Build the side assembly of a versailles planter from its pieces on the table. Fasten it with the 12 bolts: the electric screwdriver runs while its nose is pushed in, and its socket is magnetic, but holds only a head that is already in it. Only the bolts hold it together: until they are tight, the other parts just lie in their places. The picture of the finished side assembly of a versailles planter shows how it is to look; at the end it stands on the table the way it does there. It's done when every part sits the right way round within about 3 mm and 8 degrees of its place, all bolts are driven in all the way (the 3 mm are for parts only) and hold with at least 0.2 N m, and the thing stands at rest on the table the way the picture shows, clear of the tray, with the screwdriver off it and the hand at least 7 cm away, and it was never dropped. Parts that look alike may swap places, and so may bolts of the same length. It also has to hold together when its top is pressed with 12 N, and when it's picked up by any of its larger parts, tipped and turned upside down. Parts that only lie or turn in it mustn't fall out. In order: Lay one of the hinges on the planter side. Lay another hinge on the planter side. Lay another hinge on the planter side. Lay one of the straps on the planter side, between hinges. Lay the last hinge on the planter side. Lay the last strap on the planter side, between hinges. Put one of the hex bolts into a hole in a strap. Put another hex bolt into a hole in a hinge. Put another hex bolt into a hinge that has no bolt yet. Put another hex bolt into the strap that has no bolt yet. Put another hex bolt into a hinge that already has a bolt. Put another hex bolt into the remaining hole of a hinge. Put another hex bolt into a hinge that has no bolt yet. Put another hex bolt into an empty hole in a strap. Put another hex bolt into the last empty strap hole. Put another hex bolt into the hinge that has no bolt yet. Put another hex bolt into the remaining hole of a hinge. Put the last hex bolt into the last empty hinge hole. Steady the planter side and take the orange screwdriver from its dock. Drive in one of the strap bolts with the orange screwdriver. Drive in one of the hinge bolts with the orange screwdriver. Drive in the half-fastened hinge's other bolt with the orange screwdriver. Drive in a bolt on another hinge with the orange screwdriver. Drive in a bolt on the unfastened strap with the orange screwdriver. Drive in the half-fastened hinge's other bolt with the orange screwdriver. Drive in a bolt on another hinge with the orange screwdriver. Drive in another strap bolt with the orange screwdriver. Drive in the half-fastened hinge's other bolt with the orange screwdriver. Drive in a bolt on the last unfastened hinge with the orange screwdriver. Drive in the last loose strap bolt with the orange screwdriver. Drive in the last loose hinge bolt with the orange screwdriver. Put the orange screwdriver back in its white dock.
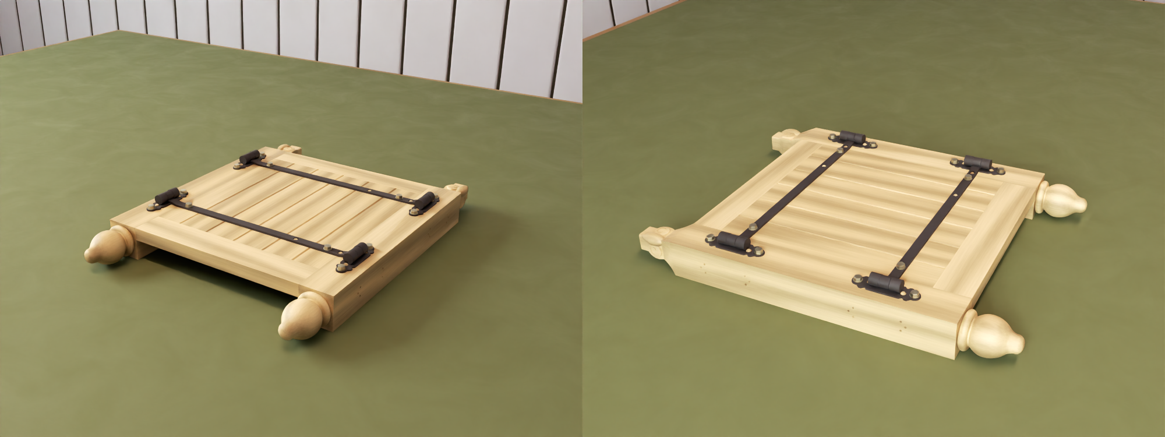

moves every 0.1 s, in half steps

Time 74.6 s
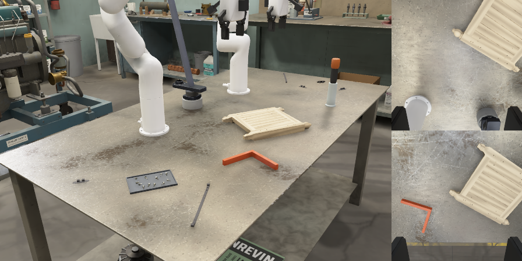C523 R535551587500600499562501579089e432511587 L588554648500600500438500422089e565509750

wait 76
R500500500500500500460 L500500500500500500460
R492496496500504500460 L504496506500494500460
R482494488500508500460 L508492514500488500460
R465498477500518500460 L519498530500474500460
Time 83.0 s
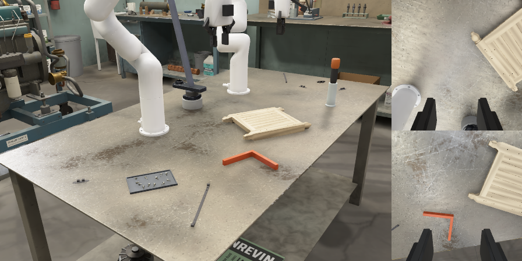C523 R520555577500600499580500560045e418517587 L595558661500600500473500404037e562512761

R415544448500542500500 L544548577500436500500
R415546450500540502500 L544552575500436500500
R417546450500540502500 L544556573500436500500
R419544452500540500500 L546556573500436500500
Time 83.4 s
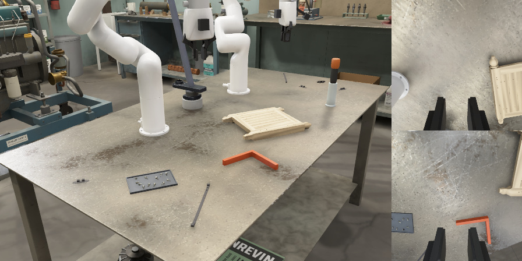C523 R505563568500600500593500537022e403527593 L604568675500600500514500401022e554517770

R417544450500540500500 L546558577500436500500
R417546450498540500500 L544558577500436498500
R419550448498540502500 L542558573500436498500
R419550448500540502500 L544560575502436500500
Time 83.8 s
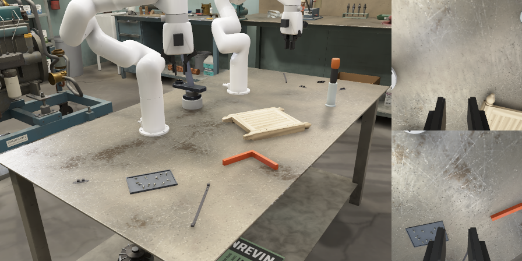C523 R485574556500600499600500504022e394537603 L614582693500600499563500422022e544521774

R421550452500540500500 L544564575502436500500
R419548452498540500500 L546564575500436498500
R417550448498540502500 L548564577500434498500e474494481
R419550448500540502500 L548564577500434498500
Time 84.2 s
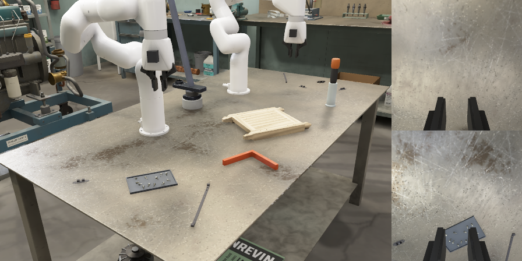C523 R468585545500600500597500476022e391543615 L624595709500600500591500459022e537520770

R423550448500540500500e503512536 L548566575500436498500
R421550446498540500500 L548570575500436500500
R423550448498538502500 L548566571500436498500
R421552450498538502500 L546570573502436498500
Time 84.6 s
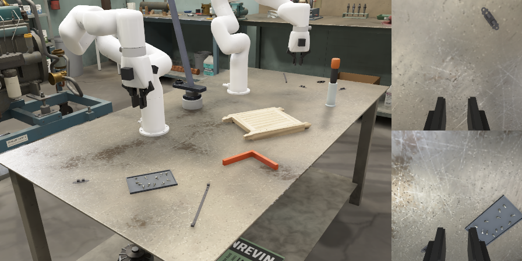C523 R451596534500600500586500449022e393544622 L634609725499600499600501506022e539514761

R419552450498538500500 L544570571502438498500
R419554448498540500500e508488502 L542568569500440498500
R423554448498540502500 L538562565500444498500
R421556448498538502500 L533554555502454498500
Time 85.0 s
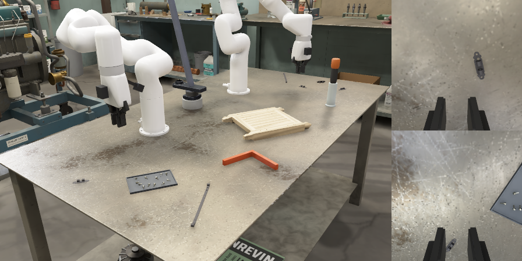C523 R437606525500600501571500429022e394541622 L641622737499600499590501544022e552508749

R419556446498538502500e501486474 L527544539502466498500
R423556450498538500500 L521530526500478496500
R423556450498540500500 L514524520500484498500
R423554452498538502500 L510518514502490498500
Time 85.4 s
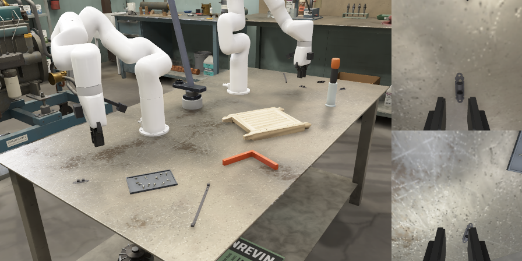C523 R418619513501600501545501411022e394538615 L646631746499600499576501565022e563507740

R431550456498532502500e489504460 L508512506502496498500
R445542465498526502500 L504506504
R459532473498520502500
R472522481498514502500
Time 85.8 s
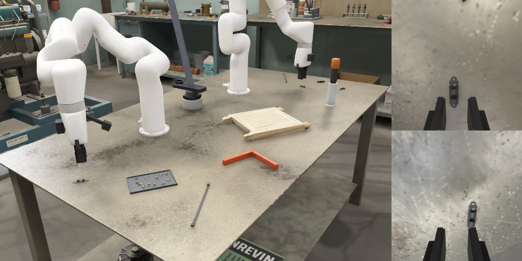C523 R407629506500600501526501404022e392540608 L647633747500600500575500566022e565507738

R478518487498510500500
R486514490498506500500
R492512494
hold
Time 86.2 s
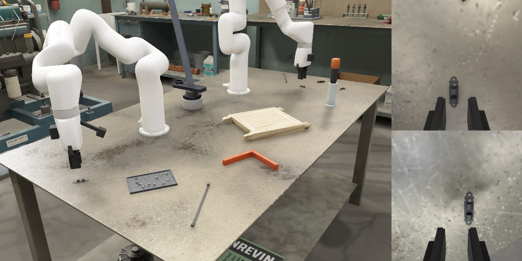C523 R403632504500600500521500402022e391541606 L647633747500600500575500566022e565507738

hold
R500498498
hold
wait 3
L500500500500498500500
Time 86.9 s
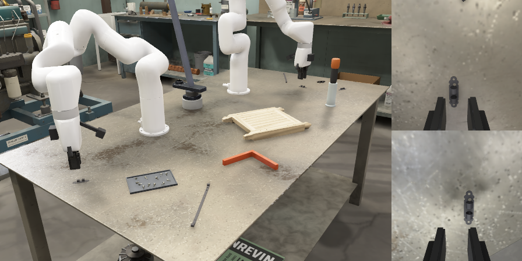C523 R403632504500600500521500402022e391541606 L647633747500600500575500566022e565507738

hold
R500500500500502500500
hold
hold
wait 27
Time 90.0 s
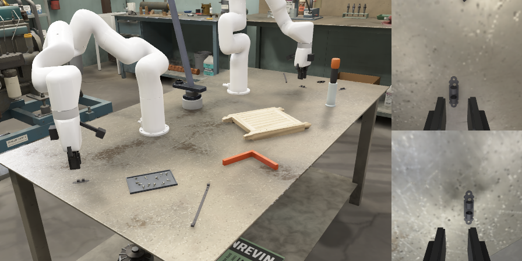C523 R403632504500600500520500402022e391541606 L647633747500600500575500567022e565507738

L502504498
L504514492
L506524488
L506534486500502500500
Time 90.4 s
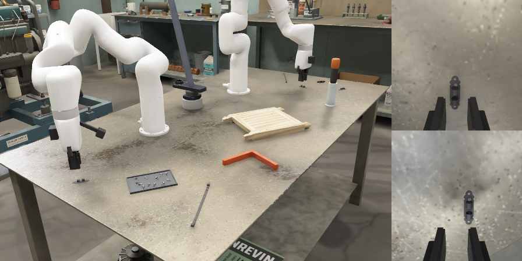C523 R403632504500600500520500402022e391541606 L647636745500600500575500567022e569507734

L506536488
L504532490
L502522498
L500516500
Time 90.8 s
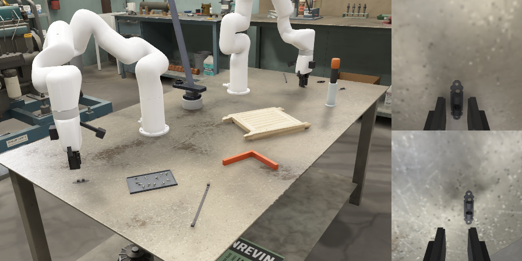C523 R403632504500600500520500402022e391541606 L648642743500600500575500566022e576509725

L500512502
L500508500
hold
L500502500
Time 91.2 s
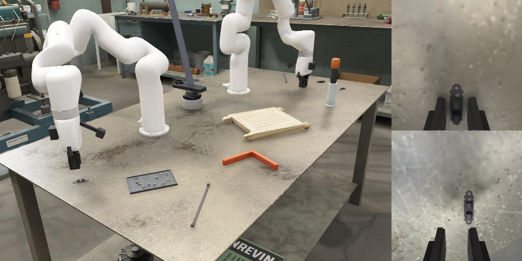C523 R403632504500600500520500402022e391541606 L648643744500600500575500566022e578510723

L500502500500500500478
hold
hold
hold
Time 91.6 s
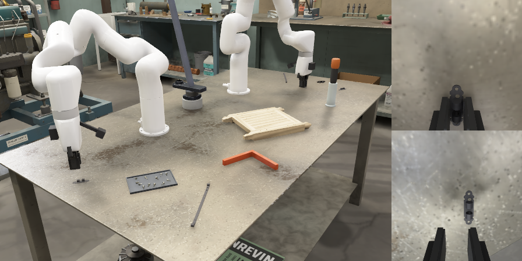C523 R403632504500600500520500402022e391541606 L648644744500600500575500566009e578510723

hold
hold
hold
hold
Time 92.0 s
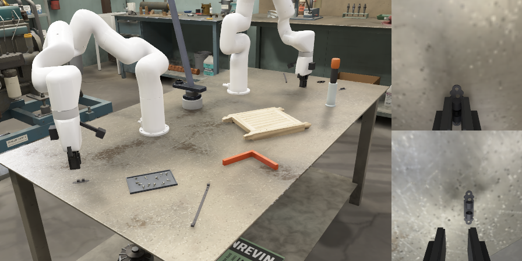C523 R403632504500600500520500402022e391541606 L648644744500600500575500566009e578510723

hold
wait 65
L500494498
L498480496
L492466488500506500500
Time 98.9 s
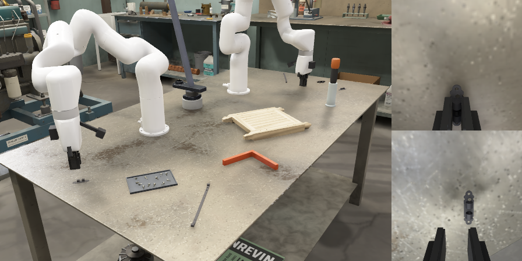C523 R403632504500600500520500402022e391541606 L648641743501600500575499566008e576509725

L479460471500516500500
L463460447500528502500
L452464429500538502500
L446466419500544500500
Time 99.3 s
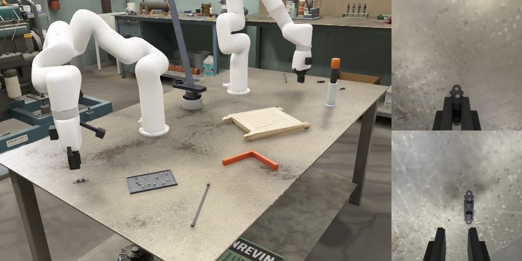C523 R403632504500600500520500402022e391541606 L641634733500600500586499551008e561507743

L442472413500546500500
L440476413500546502500
L432480408500548502500e465518551
L432482408498546502500
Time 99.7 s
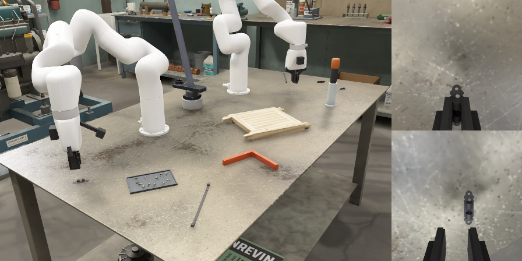C523 R403632504500600500520500402022e391541606 L627628712501600500599499516008e549510755

L434486404498546502500
L436490400500548502500
L436494406500550502500
L438494410498548502500
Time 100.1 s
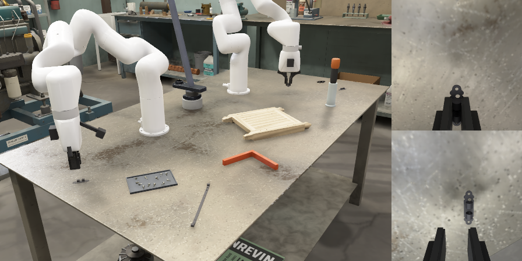C523 R403632504500600500520500402022e391541606 L613626693501600501598500481008e550512759

L440494407498546502500
L438492404500548502500
L438494406498548502500
L440496405498548500500
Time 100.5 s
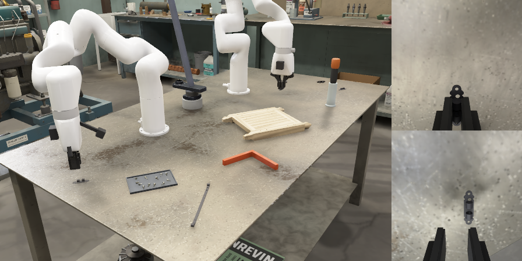C523 R403632504500600500520500402022e391541606 L601624673500600500586500449008e558510754

L440500409498548500500
L438502404498548500500
L438504406498548502500
L440508407500546502500
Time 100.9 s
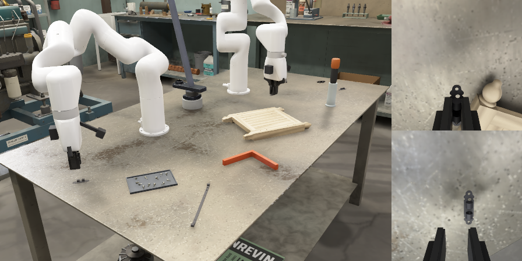C523 R403632504500600500520500402022e391541606 L588625654500600500563500422008e562507740

L442510409498544502500
L448514421498540500500
L463516441498530500500
L475516457500520500500
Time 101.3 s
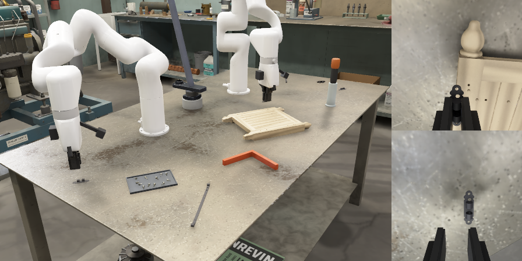C523 R403632504500600500520500402022e391541606 L579627640500600500543500410008e560506724

L483516470500514500500
L490514482498510500500
L496514490
L498510496500502500500
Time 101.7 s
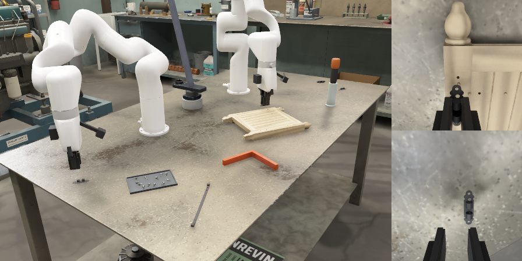C523 R403632504500600500520500402022e391541606 L576631635500600500535500406008e559507718

hold
hold
L502500500
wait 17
L500502500
L500506500
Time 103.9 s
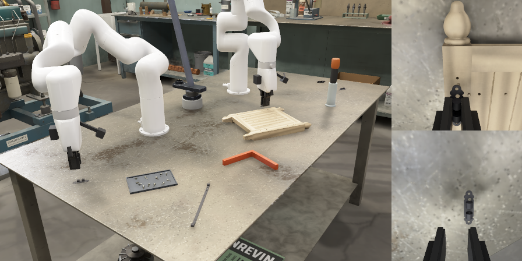C523 R403632504500600500520500402022e391541606 L576631635500600500535500406008e559507717

L500510500
L502510500
L502510500
L500510500
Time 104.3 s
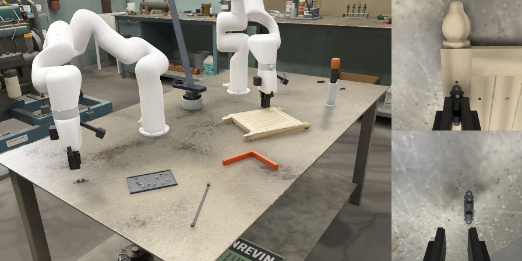C523 R403632504500600500520500402022e391541606 L576633635500600500535500406008e558508715

L498510500
L500508500
L500506500
L502504500
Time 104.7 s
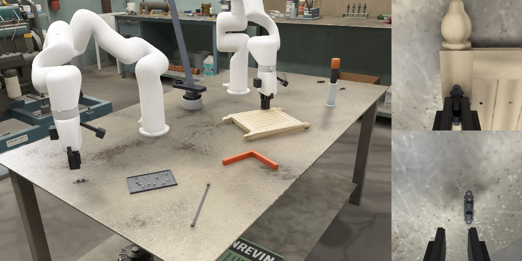C523 R403632504500600500520500402022e391541606 L576635635500600500535500406008e558508713

hold
L500502500
L500502500
hold
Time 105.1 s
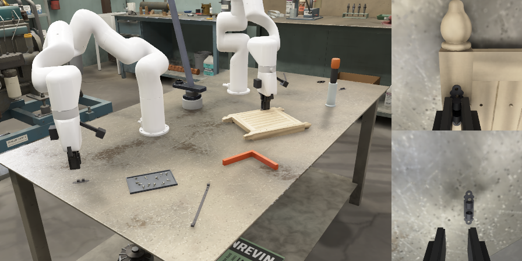C523 R403632504500600500520500402022e391541606 L576635635500600500535500406008e558508713

L500502500
hold
L500502500
L500502500
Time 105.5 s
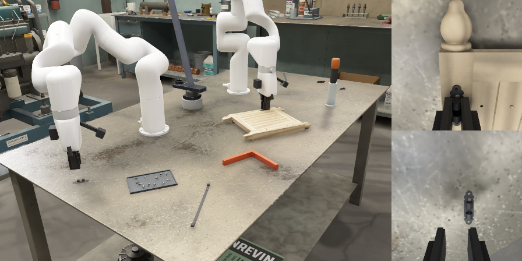C523 R403632504500600500520500402022e391541606 L576636635500600500535500406008e558508713

L500504500
L500504500
L500506500
hold
L500500500
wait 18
L500500500500500500514
L500500500500500500508
hold
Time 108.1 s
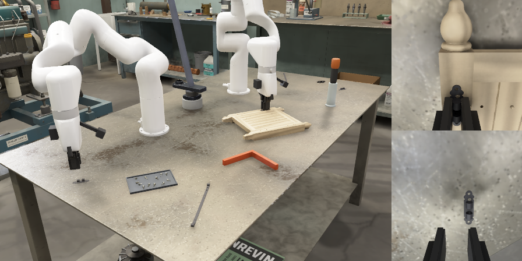C523 R403632504500600500520500402022e391541606 L576636635500600500535500406009e558508713

hold
hold
hold
L500498500
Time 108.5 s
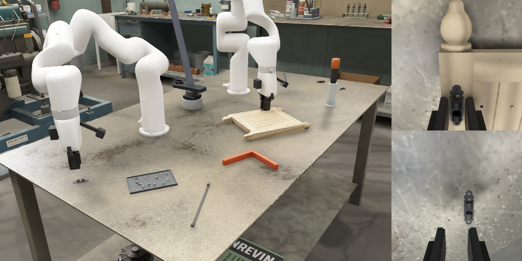C523 R403632504500600500520500402022e391541606 L576636635500600500535500406017e558508713

L502486500
L504474500
L506470500
L506476504
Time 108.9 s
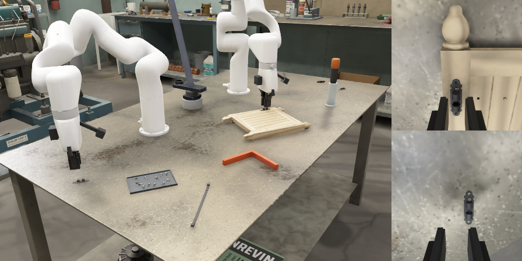C523 R403632504500600500520500402022e391541606 L577631635500600500535500406017e559507716

L508486504
L508492502
L504498502
hold
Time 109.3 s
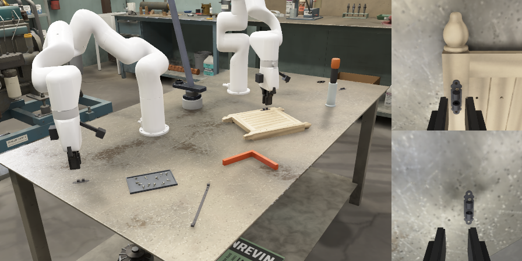C523 R403632504500600500520500402022e391541606 L578630635500600500535500406017e559507718

hold
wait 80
L500496504500498500505
L504488512500492500500
L509480526500482500500
